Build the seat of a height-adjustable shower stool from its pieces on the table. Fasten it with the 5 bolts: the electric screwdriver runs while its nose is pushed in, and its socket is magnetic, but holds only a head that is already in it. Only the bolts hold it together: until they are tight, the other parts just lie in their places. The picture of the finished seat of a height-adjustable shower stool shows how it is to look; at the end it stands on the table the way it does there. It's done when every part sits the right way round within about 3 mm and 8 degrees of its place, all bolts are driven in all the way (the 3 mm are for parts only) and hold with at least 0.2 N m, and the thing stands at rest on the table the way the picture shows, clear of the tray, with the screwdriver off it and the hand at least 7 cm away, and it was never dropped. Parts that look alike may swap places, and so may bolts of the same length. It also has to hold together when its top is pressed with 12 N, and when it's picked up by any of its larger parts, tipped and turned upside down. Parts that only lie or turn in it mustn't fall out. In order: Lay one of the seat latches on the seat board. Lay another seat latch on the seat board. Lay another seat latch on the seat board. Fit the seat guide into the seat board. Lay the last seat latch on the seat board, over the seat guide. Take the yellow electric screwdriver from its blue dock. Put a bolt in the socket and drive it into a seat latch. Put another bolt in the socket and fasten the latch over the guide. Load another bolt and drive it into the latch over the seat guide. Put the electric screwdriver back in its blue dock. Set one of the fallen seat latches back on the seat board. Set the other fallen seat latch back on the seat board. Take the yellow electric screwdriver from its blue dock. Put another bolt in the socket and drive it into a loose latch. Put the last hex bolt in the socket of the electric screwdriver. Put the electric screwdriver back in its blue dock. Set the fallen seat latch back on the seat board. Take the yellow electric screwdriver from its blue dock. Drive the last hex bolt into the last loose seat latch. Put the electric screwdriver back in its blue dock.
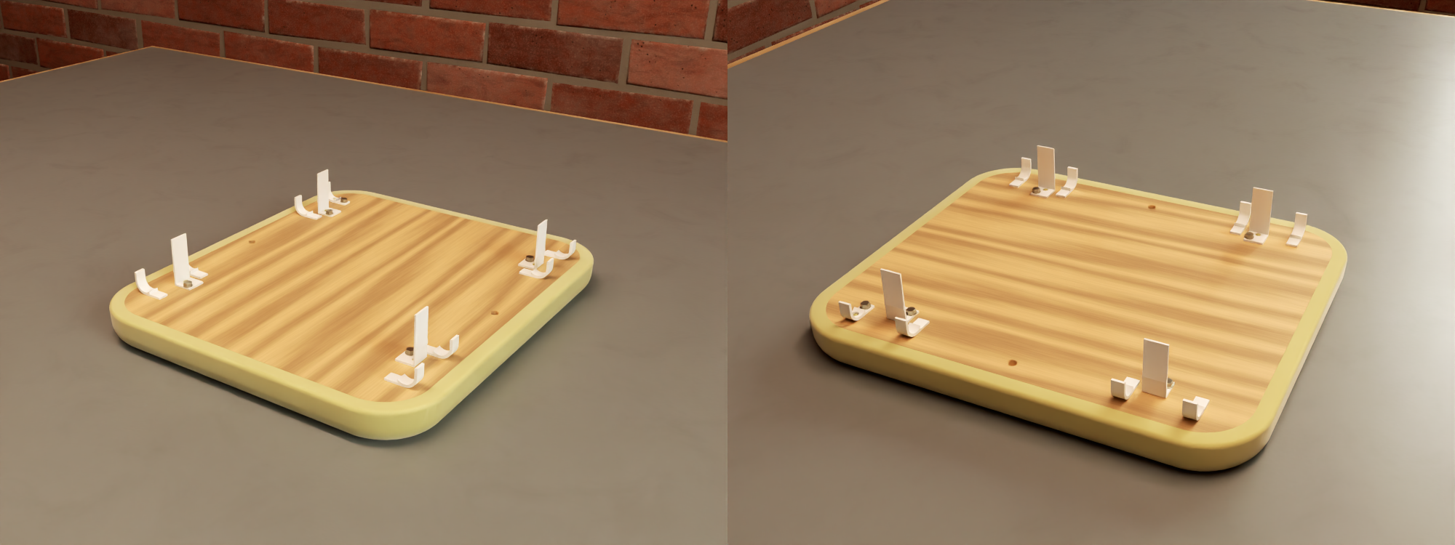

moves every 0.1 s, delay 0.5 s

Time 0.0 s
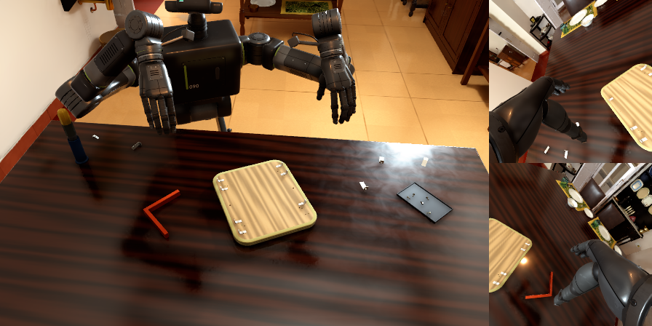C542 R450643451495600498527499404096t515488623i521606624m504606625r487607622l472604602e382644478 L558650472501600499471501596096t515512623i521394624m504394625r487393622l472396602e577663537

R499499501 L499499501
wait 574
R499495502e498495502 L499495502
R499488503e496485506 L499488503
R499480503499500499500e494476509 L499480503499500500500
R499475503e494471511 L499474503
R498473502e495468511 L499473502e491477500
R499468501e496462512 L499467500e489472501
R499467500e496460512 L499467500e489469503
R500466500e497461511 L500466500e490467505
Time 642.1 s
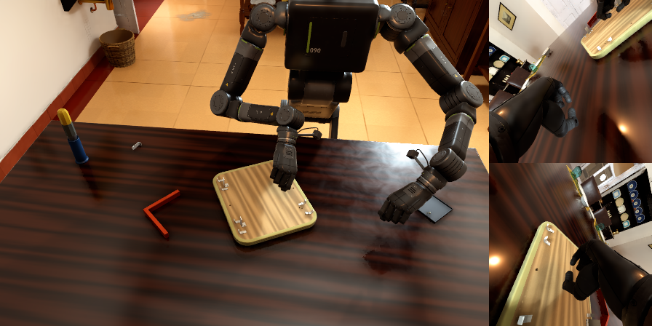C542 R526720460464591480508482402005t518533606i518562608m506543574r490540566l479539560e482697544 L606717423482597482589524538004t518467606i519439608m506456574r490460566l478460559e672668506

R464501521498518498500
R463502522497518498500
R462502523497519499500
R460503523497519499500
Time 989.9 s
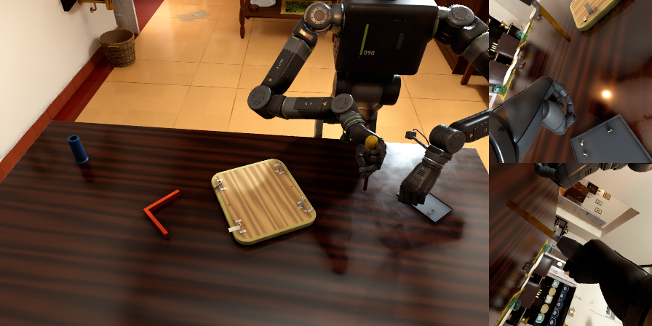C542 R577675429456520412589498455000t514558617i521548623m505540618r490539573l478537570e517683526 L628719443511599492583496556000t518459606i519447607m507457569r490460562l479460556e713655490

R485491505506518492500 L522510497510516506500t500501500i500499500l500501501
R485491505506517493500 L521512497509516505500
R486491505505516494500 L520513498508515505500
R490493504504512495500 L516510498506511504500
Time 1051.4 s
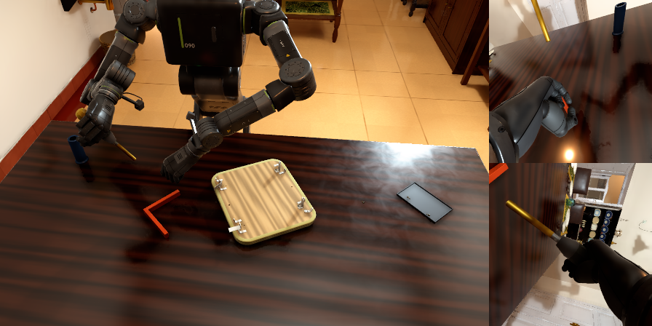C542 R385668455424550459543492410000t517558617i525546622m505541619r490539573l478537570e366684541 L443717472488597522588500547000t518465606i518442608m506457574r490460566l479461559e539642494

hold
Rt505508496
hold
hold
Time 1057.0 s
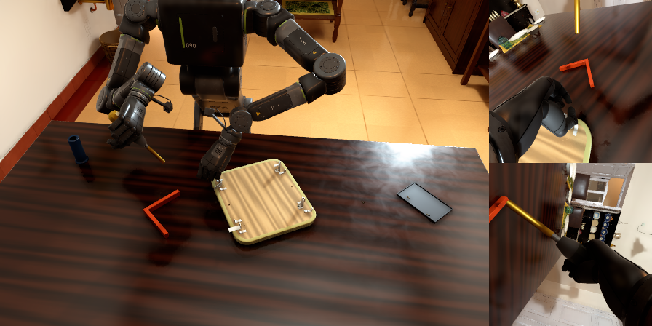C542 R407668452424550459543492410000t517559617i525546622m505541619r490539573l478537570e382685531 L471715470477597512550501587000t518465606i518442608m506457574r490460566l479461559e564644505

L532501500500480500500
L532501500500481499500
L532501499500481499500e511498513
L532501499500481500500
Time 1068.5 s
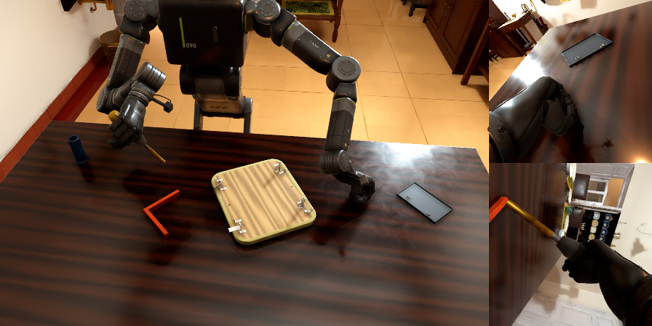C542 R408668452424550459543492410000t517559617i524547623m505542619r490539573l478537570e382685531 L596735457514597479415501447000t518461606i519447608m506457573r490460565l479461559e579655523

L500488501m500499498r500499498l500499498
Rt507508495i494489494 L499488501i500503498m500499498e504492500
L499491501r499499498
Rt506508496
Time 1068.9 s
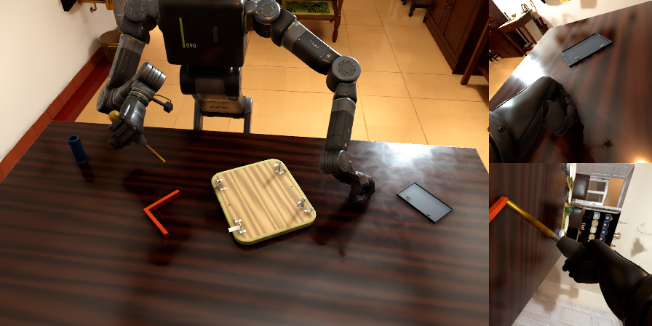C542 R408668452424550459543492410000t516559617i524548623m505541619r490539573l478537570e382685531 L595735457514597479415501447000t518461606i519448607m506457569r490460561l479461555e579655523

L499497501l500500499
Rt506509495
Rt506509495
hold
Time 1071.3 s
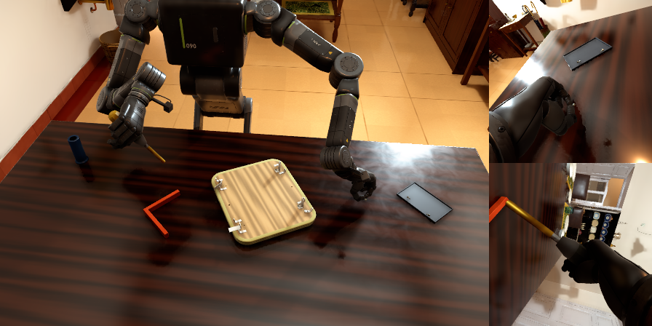C542 R408668452424550459543492410000t517559617i525546622m505542619r490539573l478537570e382685531 L596731457514597479415501447000t518461606i519448608m506456565r490458557l478459552e581652524

R521518499 L472487500503514513500
R510515502 L471487500503514512500
R503508502500500499500i495491495 L470488501503514512500
L471489502503514513500
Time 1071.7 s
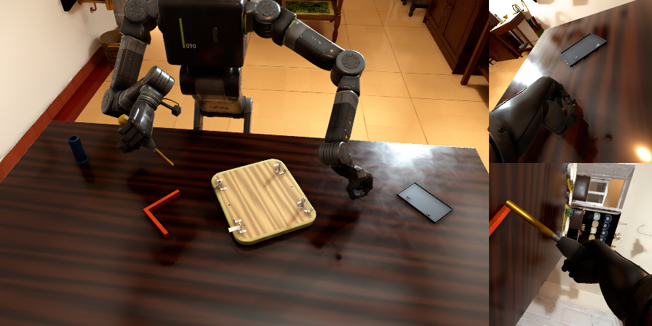C542 R415671450424550459543492410000t517559617i525546622m505542619r490539573l478537570e387686530 L591729457505598480411495455000t518461606i519448608m506456565r490458557l478459552e582651525

L472490502502515513500
Rt506509495i495491496 L472491501501515512500
L471491500501514512500e502495501
L470492500501514512500
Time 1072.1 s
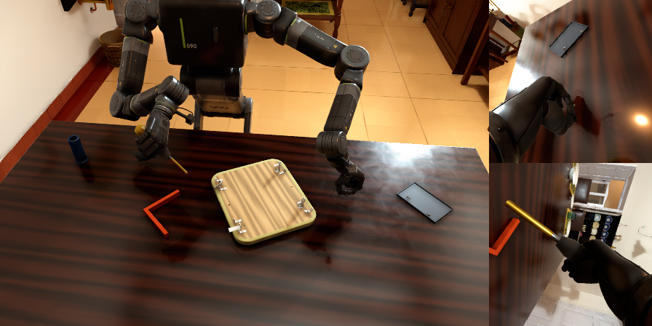C542 R424679450424550459543492410000t517559617i525546622m505542619r490539573l478537570e393688530 L578725457484598486406480473000t518461606i519448608m506456565r490458557l478459552e585648528

L470491500500515512500
Ri494490495 L469492501499515513500
L470492501498514513500
L469492500498514513500
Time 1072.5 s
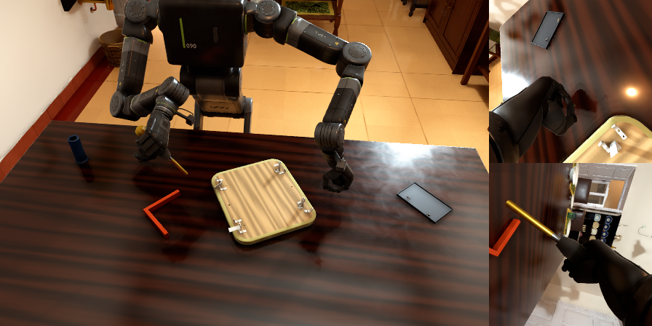C542 R424679450424550459543492410000t518559617i525546622m505542619r490539573l478537570e393689530 L566721458464593494407464493000t518461606i519448608m506456565r490458557l478459552e587646530

L469493499497514512500
L468494499496514512500
L467494501496514512500
L467494502496514512500
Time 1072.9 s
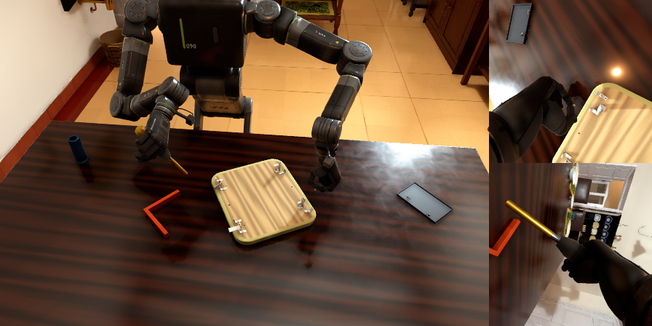C542 R424679450424550459543492410000t518559617i525546623m505542619r490539573l478537570e393689530 L553718458447585504416447512000t518461606i519448608m506456565r490458557l478459552e587646530

L467494501495514513500
L467494501494513513500e496503497
L465494500493513513500
L464494500492513512500
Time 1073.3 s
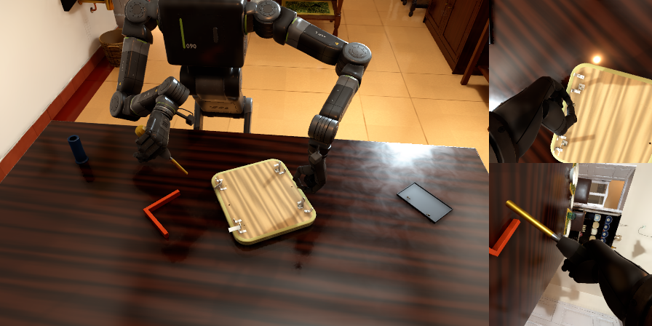C542 R424679450424550459543492410000t518559617i525546622m505542619r490539573l478537570e393689530 L540715457435575512431435530000t518461606i519448608m506456565r490458557l478459552e587647530

L464495501492512512500
L464493501491511513500
L463493502491511513500
L461493501490510513500
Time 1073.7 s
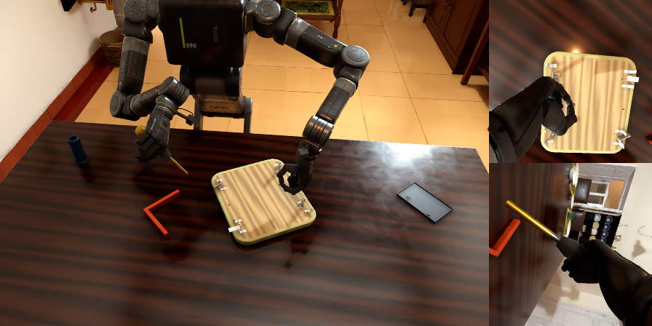C542 R424679450424550459543492410000t518559617i525546622m505542619r490539573l478537570e393688530 L526713458426563521451427548000t518461606i519448608m506456565r490458557l478459552e585649529

L461494500489509512500
L460495500488509512500
L461496501488508512500e489516495
L460497501487507512500
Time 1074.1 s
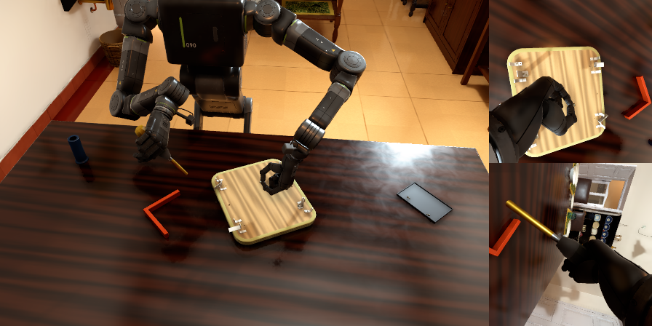C542 R424679450424550459543492410000t518559617i525546622m505542619r490539573l478537570e393688531 L510711458419552528475427563000t518461606i519448608m506456565r490458557l478459552e583653527

L460498502487506512500
L459497502486505512500
L458498502485504512500
L457499502485503512500
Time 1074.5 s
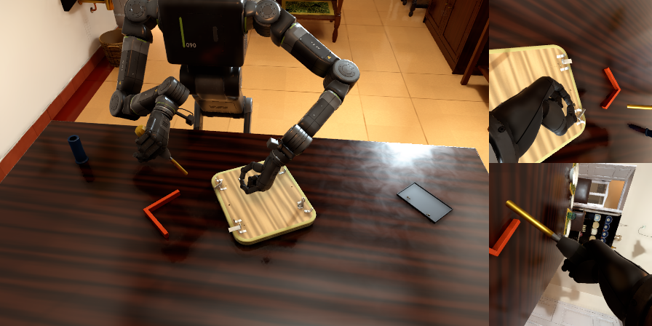C542 R424679450424550459543492410000t518559617i525546622m505542619r490539573l478537570e393688531 L494709458415542533498436576000t518461606i519448608m506456565r490458557l478459552e578659525

L457500502485501512500
L460500502487500510500
L468500502490500507500
L480499502493500505500e485512502
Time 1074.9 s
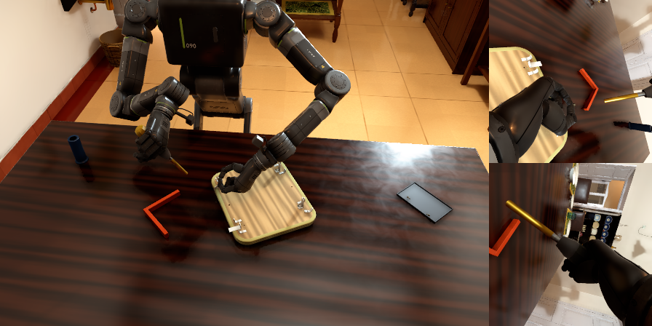C542 R424679450424550459543492410000t518559617i525546622m505542619r490539573l478537570e393689530 L477708458412534533515453587000t518461606i519448608m506456565r490458557l478459552e572668524

L490500502
hold
hold
L500498501
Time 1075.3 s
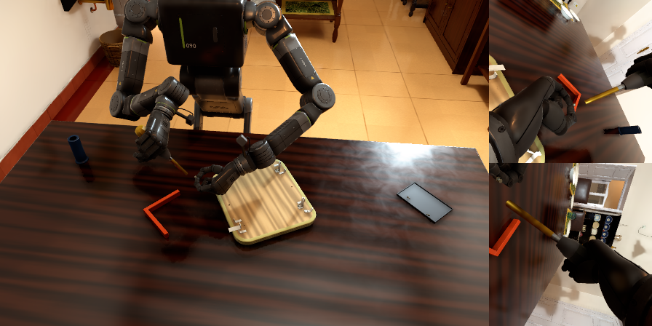C542 R424679450424550459543492410000t518559617i525546622m505542619r490539573l478537570e393689530 L460708458408526530523474594000t518461606i519448608m506456565r490458557l478459552e561680525

hold
hold
hold
hold
hold
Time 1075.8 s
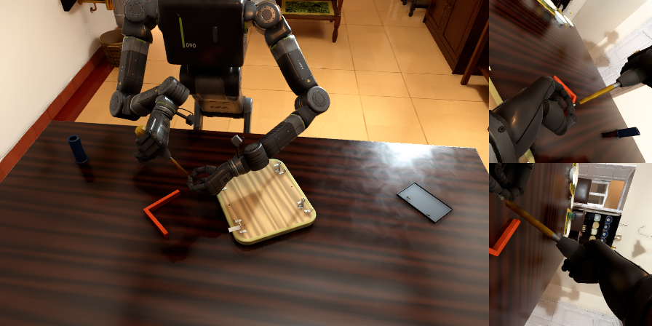C542 R424679450424550459543492410000t518559617i525546622m505542619r490539573l478537570e393688530 L456709459407524528523479595000t518461606i519448608m506456565r490458557l478459552e557683525

hold
hold
hold
hold
Rt507509495
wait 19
Lt500496498
hold
hold
hold
hold
hold
hold
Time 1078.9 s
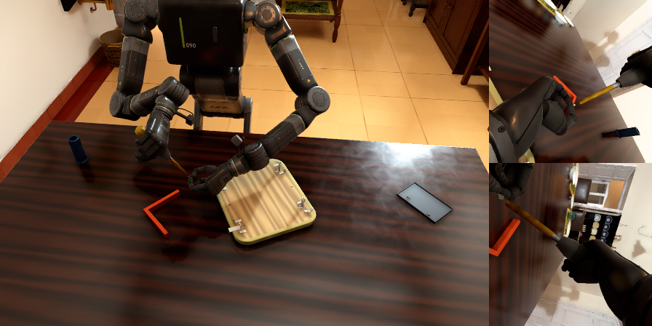C542 R424679450424550459543492410000t518559617i525546623m505542619r490539573l478537570e393688530 L456708459407524528523479595000t518461606i519448608m506456565r490458557l478459552e557683525

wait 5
Ri494489495
hold
Ri495489495
Ri498490495
hold
Ri496490495
Ri494489494
Ri495489495
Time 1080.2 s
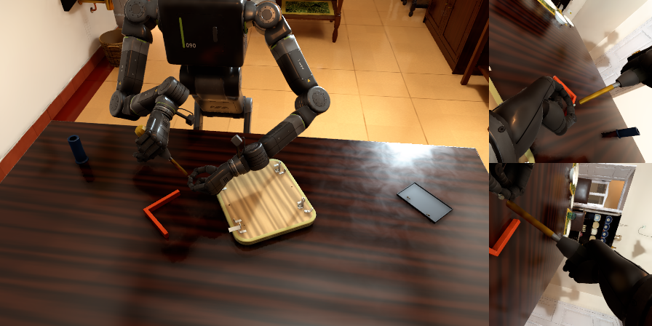C542 R424679450424550459543492410000t515559617i522548623m505541619r490539573l478537570e393688530 L456708459407524528523479595000t518461606i519448608m506456565r490458557l478459552e557683525

Ri496490495
L499498501
Ri499491496 L498495501
Rt512511494i501493498 L498494501
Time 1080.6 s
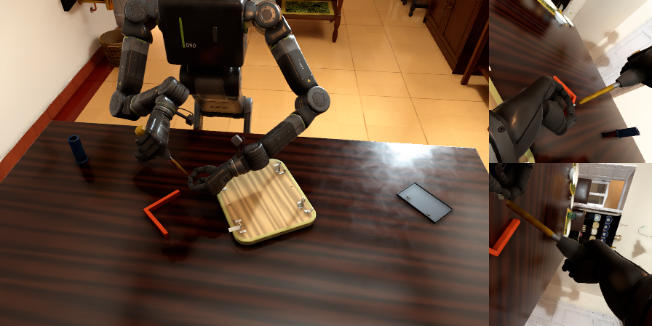C542 R424679450424550459543492410000t516559617i524547623m505542619r490539573l478537570e393688530 L456708459407524528523479595000t518461606i519448608m506456565r490458557l478459552e557683525

L499496501499500500500
Rt510509494i498491495
Rt509509495i496488494
hold
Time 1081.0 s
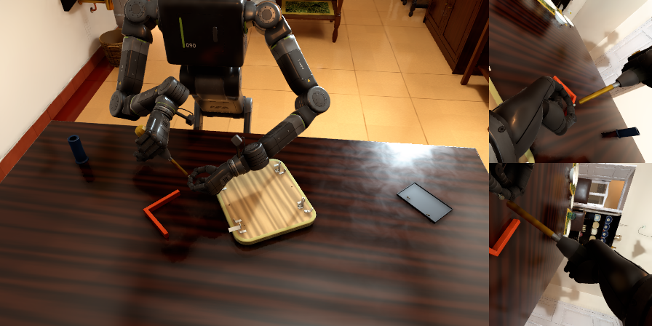C542 R424679450424550459543492410000t513558617i520547622m505540617r490539573l478537570e393688530 L456708459407524528523479595000t518461606i519448608m506456565r490458557l478459552e557683525

Ri499491496
Rt513511494i501493497
L499498501
Rt510509494i498491496 L498496502
